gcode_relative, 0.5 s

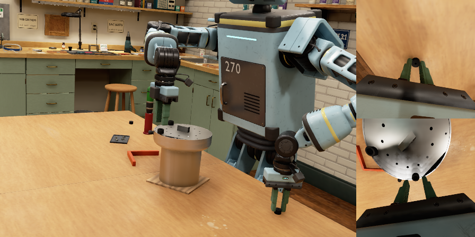R 464 59 232, 1 0 -100, 0 100 0, 34. L 216 397 22, 0 0 -100, 87 -50 0, 21. Base. Camera 1149 1226 572, -53 -82 -24, -85 52 8

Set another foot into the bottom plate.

T1 G91 G1 X-10.5 Y-16.2 Z11.7 A7.2 B11.1 C-11.5 S39.9
T2 G91 G1 X7.0 Y-11.2 Z34.6 A-2.9 B0.2 C1.4 S0.0
